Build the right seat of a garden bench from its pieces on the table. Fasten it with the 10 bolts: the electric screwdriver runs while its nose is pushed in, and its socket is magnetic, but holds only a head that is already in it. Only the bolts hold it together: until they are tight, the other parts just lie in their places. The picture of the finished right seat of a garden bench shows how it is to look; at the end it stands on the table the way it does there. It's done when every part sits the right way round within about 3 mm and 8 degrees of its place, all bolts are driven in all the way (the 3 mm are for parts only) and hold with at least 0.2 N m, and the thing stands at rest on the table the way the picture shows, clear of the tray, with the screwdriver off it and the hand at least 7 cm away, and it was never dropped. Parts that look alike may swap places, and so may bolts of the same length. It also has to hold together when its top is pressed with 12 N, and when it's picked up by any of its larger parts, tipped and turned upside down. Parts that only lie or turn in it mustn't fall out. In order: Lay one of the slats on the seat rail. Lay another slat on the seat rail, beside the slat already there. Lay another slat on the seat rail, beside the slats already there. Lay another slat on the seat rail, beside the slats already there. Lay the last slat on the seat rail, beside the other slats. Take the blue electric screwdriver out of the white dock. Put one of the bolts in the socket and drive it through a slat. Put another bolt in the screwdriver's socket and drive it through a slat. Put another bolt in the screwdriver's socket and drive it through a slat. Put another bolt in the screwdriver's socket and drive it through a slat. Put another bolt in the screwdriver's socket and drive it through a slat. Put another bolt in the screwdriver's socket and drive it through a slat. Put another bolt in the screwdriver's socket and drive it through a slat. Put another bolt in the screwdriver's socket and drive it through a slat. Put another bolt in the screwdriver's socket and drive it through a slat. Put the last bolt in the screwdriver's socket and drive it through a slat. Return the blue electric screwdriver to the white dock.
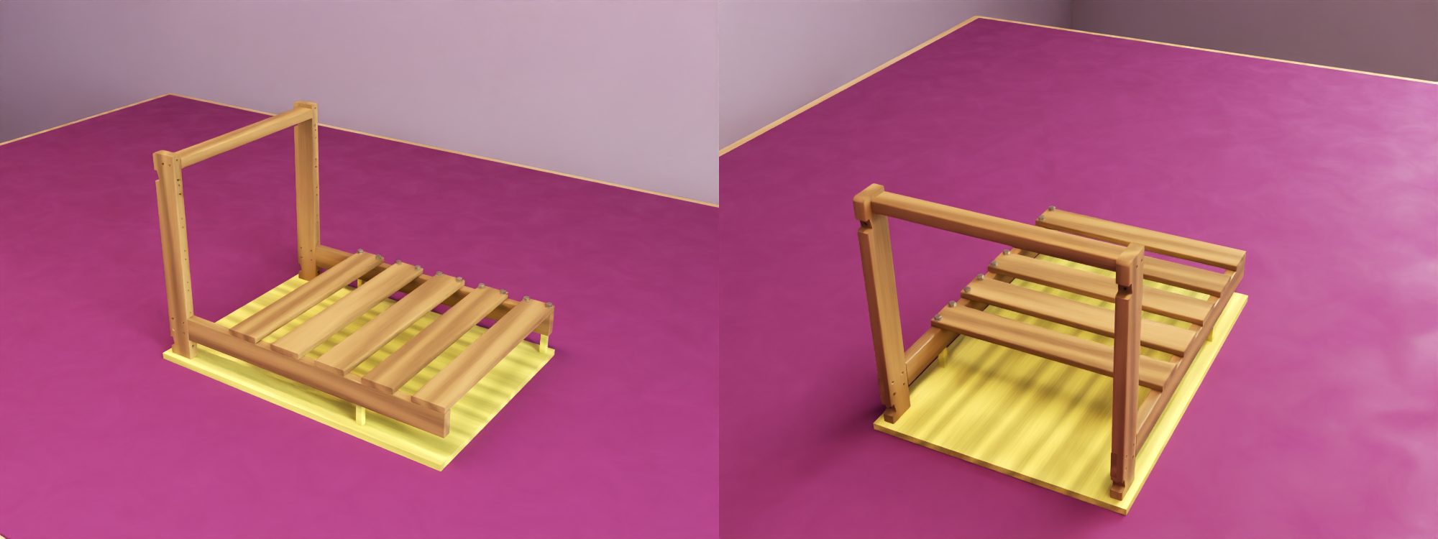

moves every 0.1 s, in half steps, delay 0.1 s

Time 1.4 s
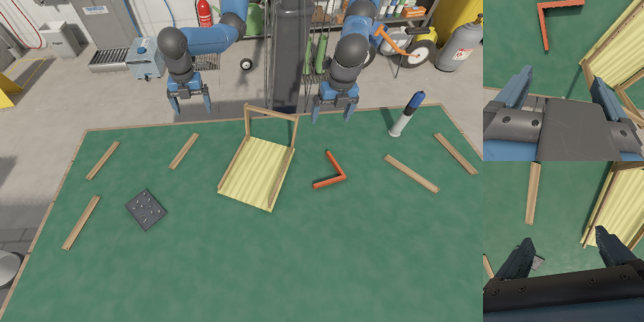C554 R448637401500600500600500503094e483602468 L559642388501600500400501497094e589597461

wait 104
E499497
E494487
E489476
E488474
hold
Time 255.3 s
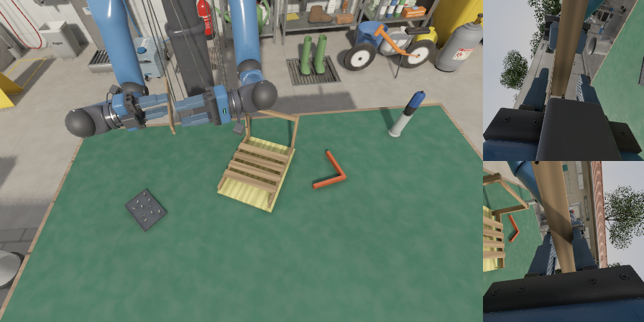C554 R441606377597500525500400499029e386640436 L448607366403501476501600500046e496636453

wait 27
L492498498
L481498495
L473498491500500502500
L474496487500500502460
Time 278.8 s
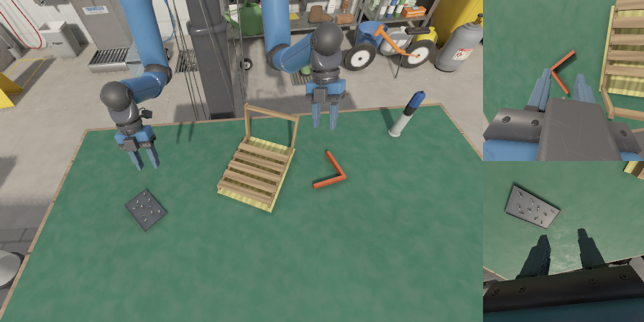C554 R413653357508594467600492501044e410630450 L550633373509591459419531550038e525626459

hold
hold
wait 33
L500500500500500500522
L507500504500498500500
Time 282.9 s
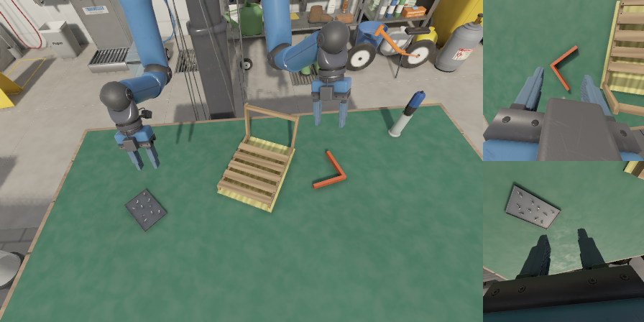C554 R413653357508594467600492501044e410630450 L556634376509592461416528546060e526626459

L584508544508476512500
L588506547509472514500
L590508547509468514500
L591506543508466512500
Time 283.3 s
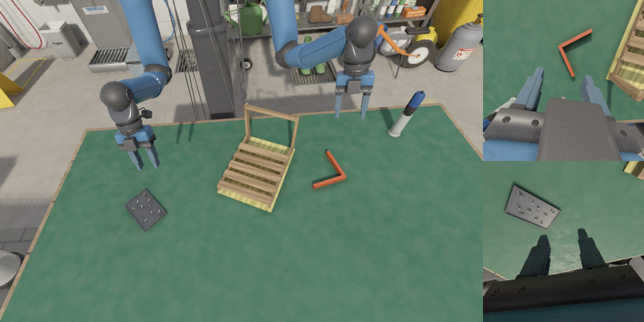C554 R413653357508594467600492502044e410630450 L574636386507594467406517530060e533625460

L591504541506466510500
L590502539505464507500
L587502540505462507500
L589506541506462508500
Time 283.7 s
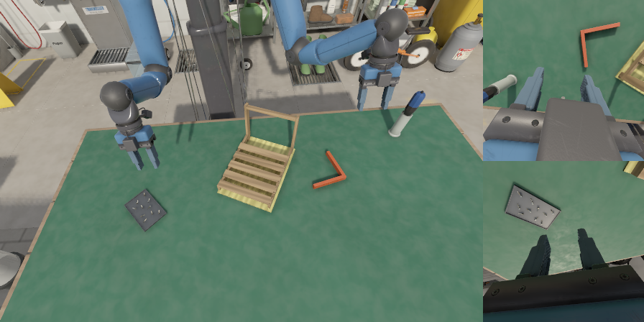C554 R413653357508594467600492502044e410630450 L595637395507596473400509504060e542623459

L591510543509462506500
L590510545511462507500
L590506545512462509500
L588506547514464511500
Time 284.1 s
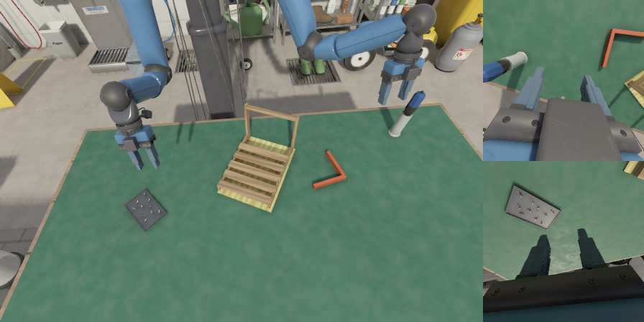C554 R413653357508594467600492502044e410630450 L615639404508598482403503475060e552618458

L586506546514466511500
L586506544514468509500
L589506541514470509500
L586504538511474507500
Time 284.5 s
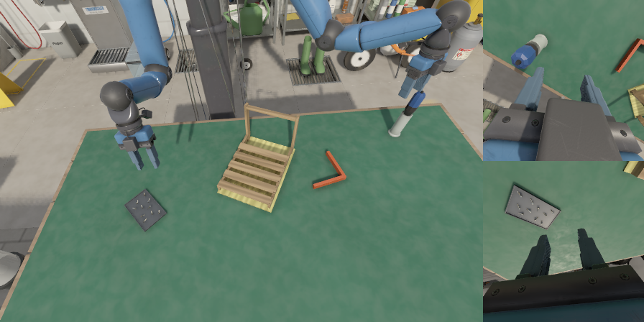C554 R413653357508594467600492502044e410630450 L634640414502600494413499451060e566609457

L576502536508478502500
L555502527506484499500
L533500518502492498500
L517498508500496498500
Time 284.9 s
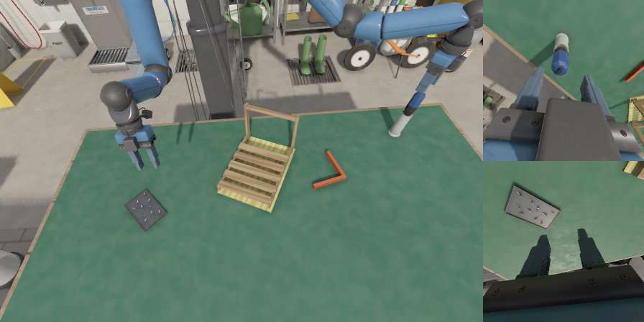C554 R413653357508594467600492502044e410630450 L649641421499600500421500439060e578598456

hold
hold
L498500500
hold
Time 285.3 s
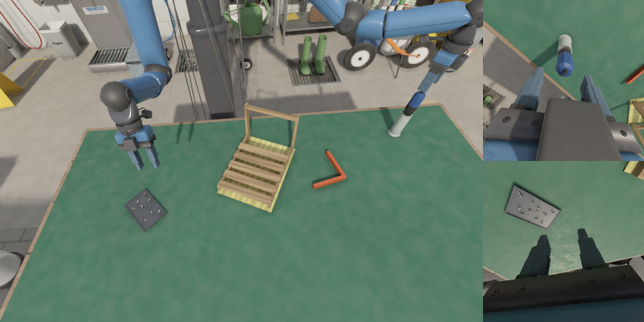C554 R413653357508594467600492501044e410630450 L650641422500600500422500438060e580596456

hold
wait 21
L500500500500500500490
L500506500500504500500
L498514502500508500500
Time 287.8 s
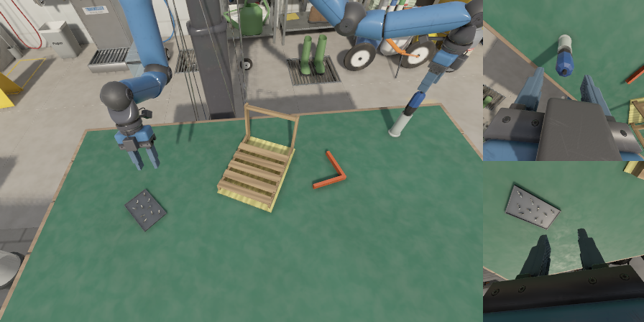C554 R413653357508594467600492501044e410630450 L650641422500600500421500438060e579597456

L496528501500512500500
L494544501500516500500
L494554501500514500500
L498558502
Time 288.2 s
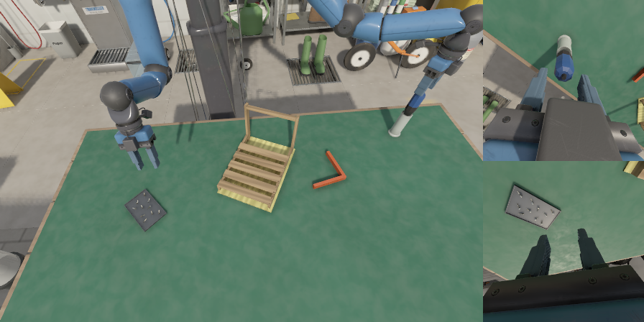C554 R413653357508594467600492501044e410630450 L649647422500600500416500445050e578598457

L500558502
L500556502
L500546502
L500532500
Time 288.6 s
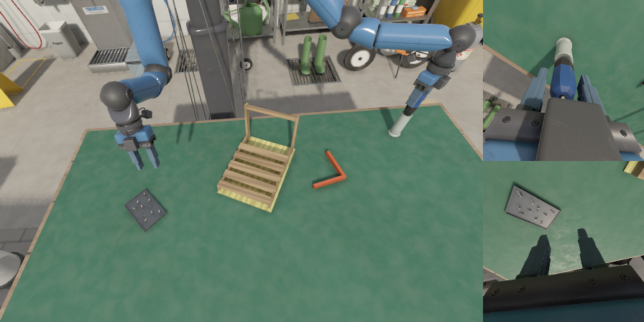C554 R413653357508594467600492501044e410630450 L649661422500600501415500448050e577599457

L500518498
L500506498
L500500500
hold
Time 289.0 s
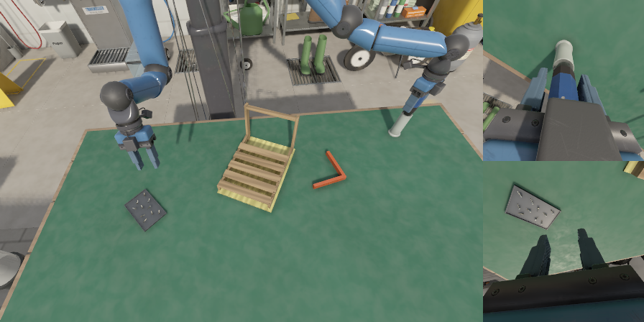C554 R413653357508594467600492501044e410630450 L649665422500600500415500448050e578599457

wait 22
L500498500500500500460
L500498500500500500460
L500498500500500500460
L500490500
L502478500500500500460
L502458500500500500490
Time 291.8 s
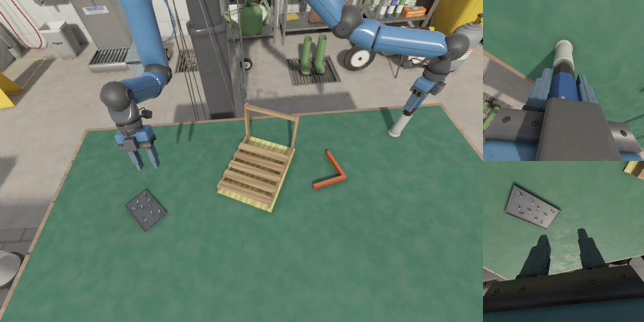C554 R413653357508594467600492501044e410630450 L649664422500600501415500448034e578599457

L500430500500500500490
L498418500500500500490
L498418502
L498422500
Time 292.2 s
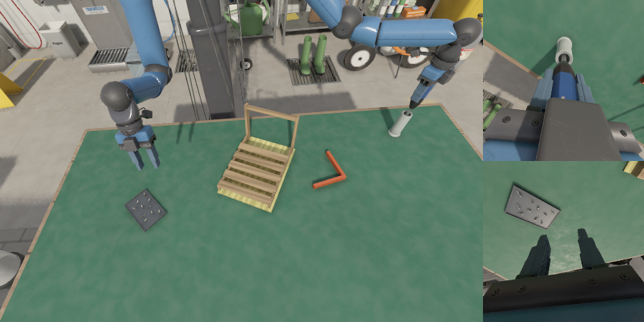C554 R413653357508594467600492501044e410630450 L649652422500600501415500448034e578599457

L500424500
L500438500
L500456500
L500474500
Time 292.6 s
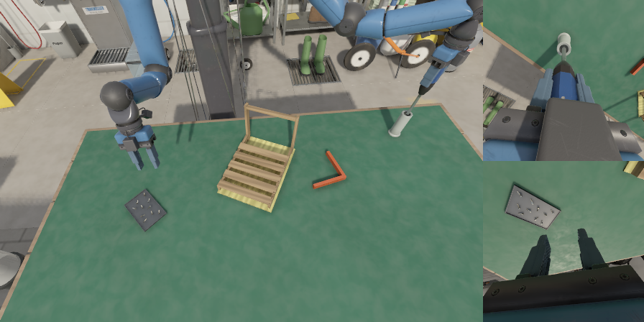C554 R413653357508594467600492501044e410630450 L649637422500600501415500448034e579597456

hold
hold
hold
hold
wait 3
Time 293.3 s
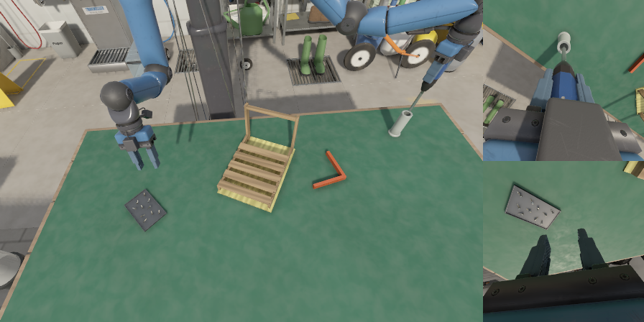C554 R413653357508594467600492501044e410630450 L649634422500600501415500448034e580596456

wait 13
L498496500
L489496495
L477496491498502498500
L461494481492504492500
L445492469485506484500
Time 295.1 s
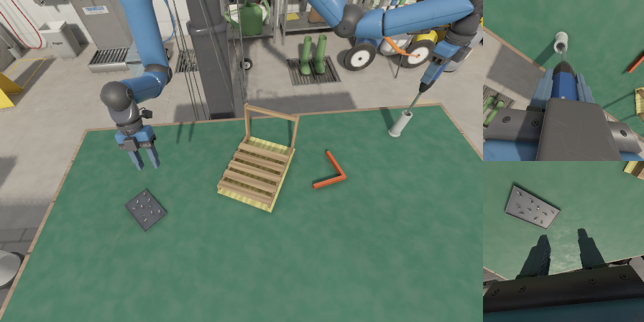C554 R413653357508594467600492501044e410630450 L646634420501600499414501449034e578598456

L429490461484510482500
L415490458483512484500
L410492455482514490500
L412494453483514492500
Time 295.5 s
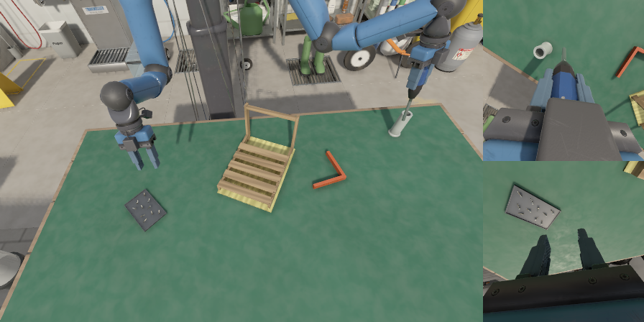C554 R413653357508594467600492501044e410630450 L629632411514598486411506455034e564611457

L414492456487514495500
L412490455488516497500
L410490455488518497500
L405492456490518498500
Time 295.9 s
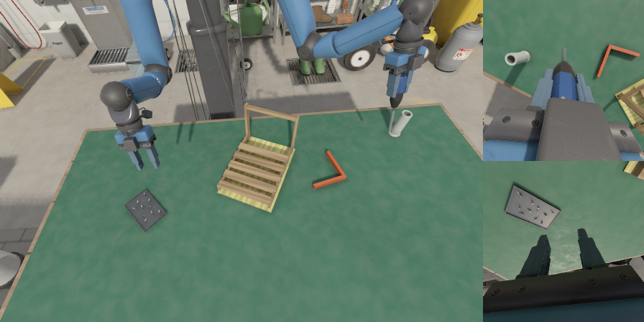C554 R413653357508594467600492501044e410630450 L610631401515595474406505465034e552619459

L405492458492518498500
L407490458492518498500
L409492457494518501500
L411494457496516499500
